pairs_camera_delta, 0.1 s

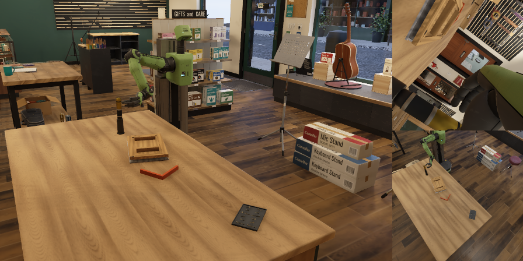R -434 -167 2088, -84 18 -52, 54 29 -78, 34, tips 15 22 125, 24 71 125, 6 71 125, -10 40 66. Base. Camera 750, 1 -94 -34

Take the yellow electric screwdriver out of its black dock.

position x=+0 y=+30 z=+11 rotation rx=-0.2 ry=+0.1 rz=+0.2 grip=+1 thumb thumb_x=+0 thumb_y=+0 thumb_z=+0 index index_x=+0 index_y=+0 index_z=+0 ring ring_x=+0 ring_y=+0 ring_z=+0 | base forward=+0 left=+0 turn_left=+0.0
